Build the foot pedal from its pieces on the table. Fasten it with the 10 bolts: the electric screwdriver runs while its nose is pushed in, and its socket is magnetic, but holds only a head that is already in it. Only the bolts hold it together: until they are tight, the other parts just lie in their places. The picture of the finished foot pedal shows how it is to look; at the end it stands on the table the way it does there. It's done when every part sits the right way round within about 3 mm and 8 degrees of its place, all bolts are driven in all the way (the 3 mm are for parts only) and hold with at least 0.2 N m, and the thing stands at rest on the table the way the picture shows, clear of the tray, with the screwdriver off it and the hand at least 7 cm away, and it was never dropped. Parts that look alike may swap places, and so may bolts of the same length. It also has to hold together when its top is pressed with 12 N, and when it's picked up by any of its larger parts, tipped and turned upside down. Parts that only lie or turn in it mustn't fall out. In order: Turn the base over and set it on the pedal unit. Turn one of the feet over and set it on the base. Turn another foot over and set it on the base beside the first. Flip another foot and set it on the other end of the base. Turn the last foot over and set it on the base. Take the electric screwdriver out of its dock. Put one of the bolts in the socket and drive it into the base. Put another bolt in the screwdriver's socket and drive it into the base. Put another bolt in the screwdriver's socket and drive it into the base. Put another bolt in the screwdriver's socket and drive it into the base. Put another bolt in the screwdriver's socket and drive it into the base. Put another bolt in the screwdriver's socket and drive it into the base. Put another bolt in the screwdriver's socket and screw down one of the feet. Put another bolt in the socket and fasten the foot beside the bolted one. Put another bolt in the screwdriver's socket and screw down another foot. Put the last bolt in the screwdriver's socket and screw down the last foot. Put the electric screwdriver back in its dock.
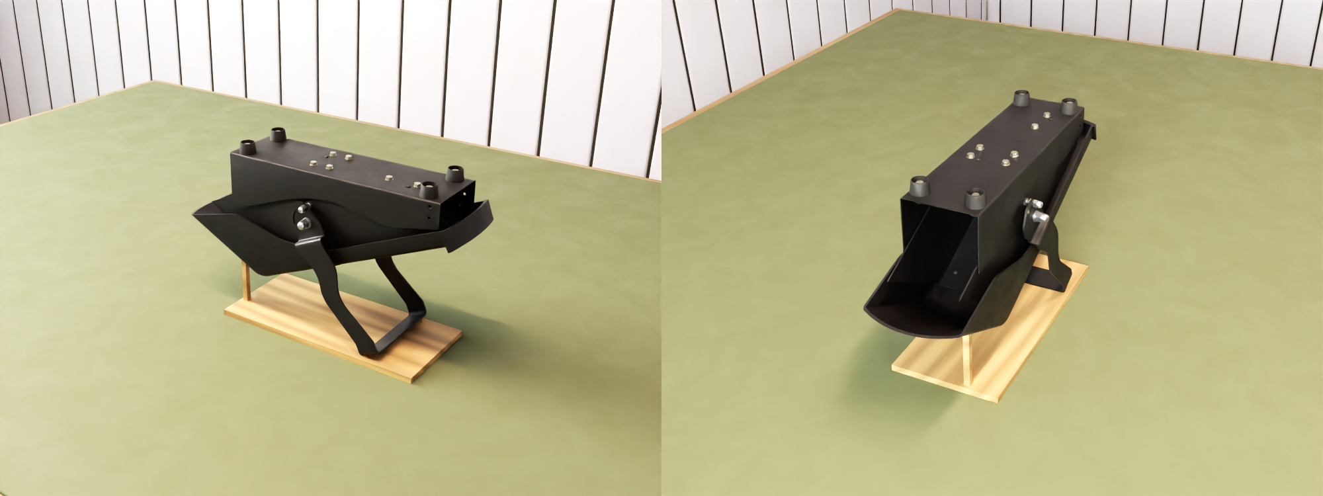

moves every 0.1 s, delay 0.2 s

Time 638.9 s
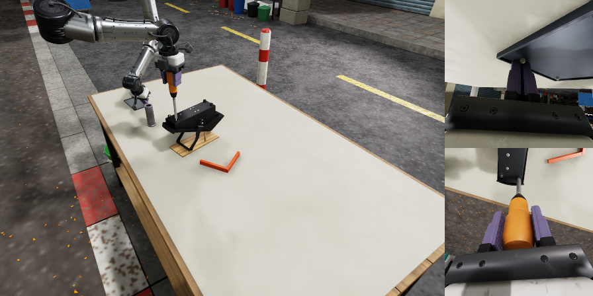C537 R454611496499600500589501454037e377551473 L391694616516585550404501529002e408606654

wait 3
L500499500
L500497500
R500498499 L500492500
R500497500 L501485499499499500500e509500509
R500497500 L503483497497497501500
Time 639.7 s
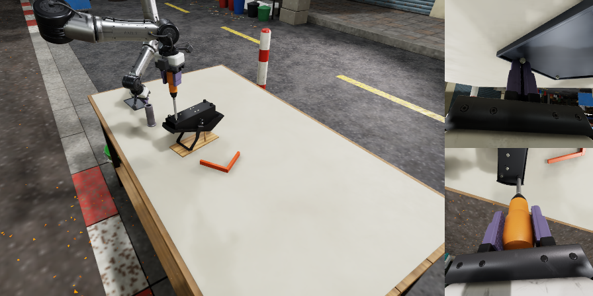C537 R454611496499600500589501454037e377551473 L391692616516585550404501529002e408606655

R500497500 L508486494493492501500
L512491491488486501500
R501500500 L517495488483482502500
R501501500 L520496486480479501500
R501501500 L522495484478477500500
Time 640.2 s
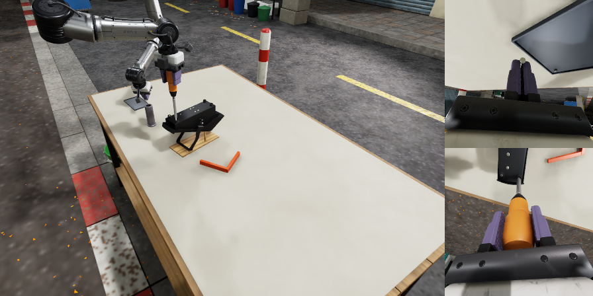C537 R454610496500600500589501454037e377551473 L395686613508591540401502514002e413606662

R500501499 L522495483478477498500
L523495484479478496500
L524495484480478494500
L524496485481479493500
L524496485481479492500
